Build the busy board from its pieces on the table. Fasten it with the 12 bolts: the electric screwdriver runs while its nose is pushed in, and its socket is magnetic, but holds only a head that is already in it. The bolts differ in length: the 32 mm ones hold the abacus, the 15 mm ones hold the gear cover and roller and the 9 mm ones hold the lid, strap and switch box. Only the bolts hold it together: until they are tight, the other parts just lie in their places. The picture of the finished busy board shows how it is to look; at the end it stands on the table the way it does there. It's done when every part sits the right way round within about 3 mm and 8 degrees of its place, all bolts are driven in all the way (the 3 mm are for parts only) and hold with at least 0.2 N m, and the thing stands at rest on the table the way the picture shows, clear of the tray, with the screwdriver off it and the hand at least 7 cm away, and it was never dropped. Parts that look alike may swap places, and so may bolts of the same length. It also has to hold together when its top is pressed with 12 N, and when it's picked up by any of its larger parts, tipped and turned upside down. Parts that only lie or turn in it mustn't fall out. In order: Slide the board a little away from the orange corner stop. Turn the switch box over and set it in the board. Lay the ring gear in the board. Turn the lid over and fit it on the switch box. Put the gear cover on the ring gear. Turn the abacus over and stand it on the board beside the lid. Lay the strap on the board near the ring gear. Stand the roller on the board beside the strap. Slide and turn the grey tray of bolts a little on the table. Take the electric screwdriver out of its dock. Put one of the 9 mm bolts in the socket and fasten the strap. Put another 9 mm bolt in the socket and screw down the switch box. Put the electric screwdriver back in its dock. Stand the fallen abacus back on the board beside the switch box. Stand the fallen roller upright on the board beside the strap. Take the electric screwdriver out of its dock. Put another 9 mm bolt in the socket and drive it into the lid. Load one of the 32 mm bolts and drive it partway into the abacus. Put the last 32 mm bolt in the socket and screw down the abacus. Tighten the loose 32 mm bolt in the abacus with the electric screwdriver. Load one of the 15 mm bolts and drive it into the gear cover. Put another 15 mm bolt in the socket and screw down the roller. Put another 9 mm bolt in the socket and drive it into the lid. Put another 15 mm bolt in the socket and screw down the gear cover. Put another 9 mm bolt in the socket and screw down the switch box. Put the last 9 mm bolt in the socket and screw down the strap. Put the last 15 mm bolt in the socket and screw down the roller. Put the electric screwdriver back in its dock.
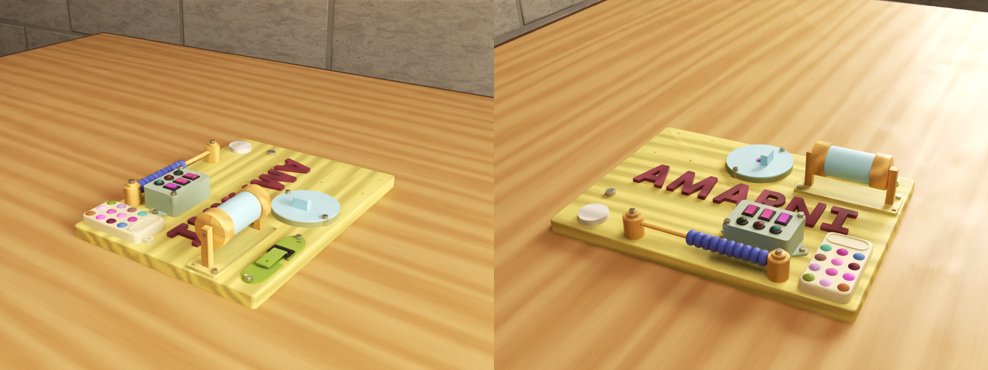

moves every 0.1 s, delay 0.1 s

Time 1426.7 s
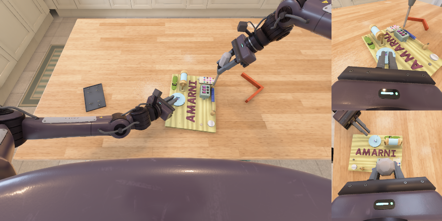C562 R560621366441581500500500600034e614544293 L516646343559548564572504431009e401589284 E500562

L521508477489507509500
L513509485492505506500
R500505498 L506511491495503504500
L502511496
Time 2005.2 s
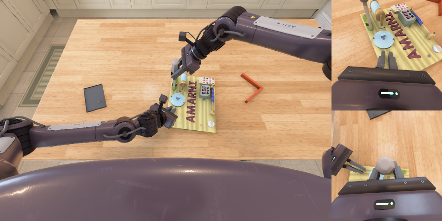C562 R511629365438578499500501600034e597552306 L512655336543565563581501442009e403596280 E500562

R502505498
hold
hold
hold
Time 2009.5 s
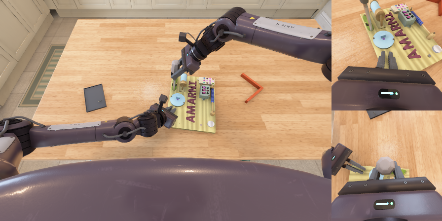C562 R511630365438578499500501600034e597552306 L512655336543565563582501442009e404596280 E500562

R500503498 L500505499
R500502498 L500504500
R500501498 L500503499
R500500498 L499502499
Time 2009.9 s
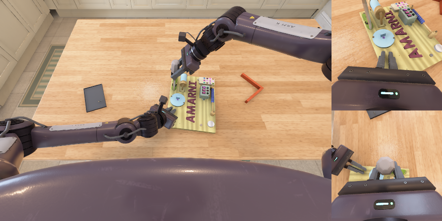C562 R511629365438579499500501600034e597552306 L512657336544565563581501442009e404597280 E500562

L499502499
R499500498 L499503499
R499499498 L499504499
hold
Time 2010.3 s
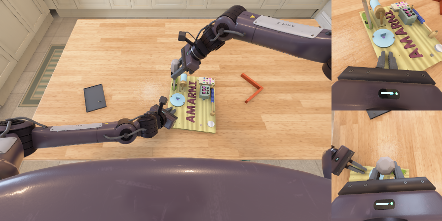C562 R511629365438579499500501600034e597552306 L512657336544564563582501442009e404597280 E500562

R500499498 L498505498499500501500
R500497499
R500495499
R500491499
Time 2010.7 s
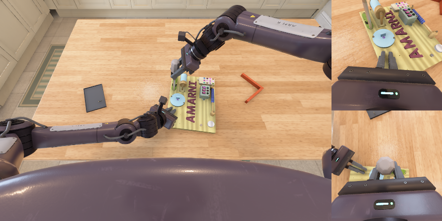C562 R511628365439579500500500600034e597552306 L512657336544564563582501442009e404597280 E500562

R500486498
R500487498
R500491499
R500494500
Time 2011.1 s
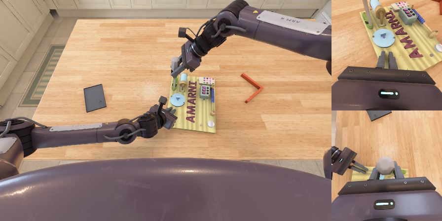C562 R511625364439579499500501600034e598550306 L512657336544564563582501442009e404597280 E500562

hold
hold
hold
hold
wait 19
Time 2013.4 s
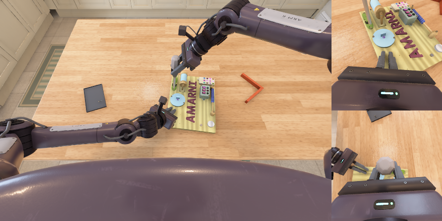C562 R511624365439579499500501600034e598550306 L512657336544564563582501442009e404597280 E500562

hold
hold
hold
hold
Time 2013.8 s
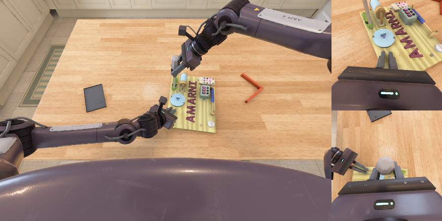C562 R511624365439579499500501600034e598550306 L512657336544564563582501442009e404597280 E500562

hold
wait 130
R501496499 L499503499
R501492499 L499501499
R501487499 L499498499
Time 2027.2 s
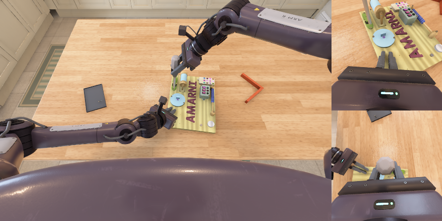C562 R511623365439579499500501600034e598549306 L512657336544564563582501442009e404597280 E500562

R500484499 L499493500
R500482499 L499486500499499499500
R499480499 L496483500498497498500
R499479499501500500500 L490485501494494496500
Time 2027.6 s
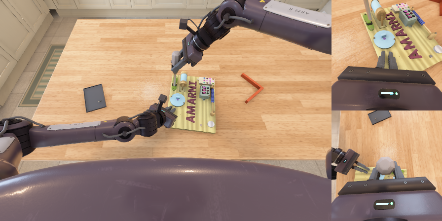C562 R511617364439579499500501600034e598547305 L512654336543565562582500443009e403596279 E500562

R500480499 L482489502489489494500
R500481499e497489501 L473495504484484491500
R497482499 L467501505481479488500e488497488
R493484499e493492502 L464504506479476488500
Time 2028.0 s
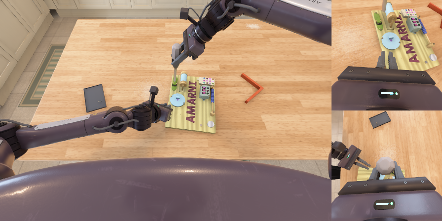C562 R511610365439579500500501600034e599544304 L504651338540571558589485458009e398595275 E500562

R488487498 L462505506478475489500
R480485499 L463501507480474489500
R476490497 L463502506480473490500
R475491498 L462503505480472491500
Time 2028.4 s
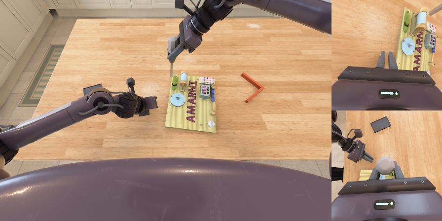C562 R506603365439579499500501600034e596539306 L488651341533581549592461501009e394593271 E500562

R475491498 L463503505481471492500
R477491498 L464502506482471493500
R481491498 L464501506483471494500
R486493498 L463502507484470496500
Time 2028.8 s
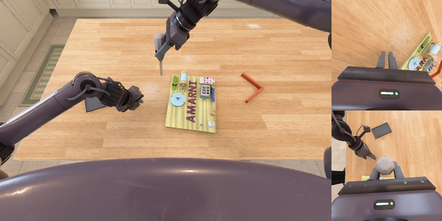C562 R495599364439579499500501600034e589539309 L471653343526589537575458550009e394592271 E500562

R492496498 L463503507484469497500
R497498498 L464503507485468497500e502489513
L464503507486468498500e498480517
L464502506486468500500e498476519
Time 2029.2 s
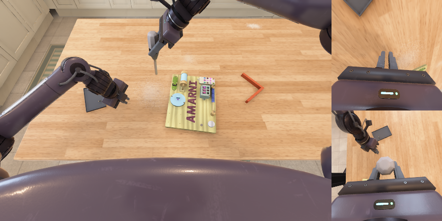C562 R490598364439579499500501600034e586538310 L454655346517595524540471587009e394589274 E500562

L464501505487468501500e499477519
L464500505488467502500e500478518
L464501505489468502500e502479518
L467501505491471503500e504480517
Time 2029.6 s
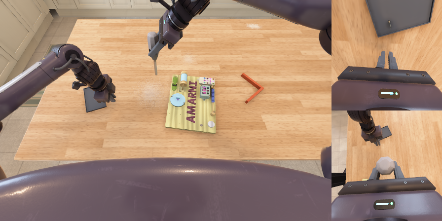C562 R490598364439579499500501600034e586538310 L438656348508599511493490599009e392579281 E500562

L471501504492475504500e506482516
L480500502495482503500e506486513
L489499501497489502500
L496500499499495501500
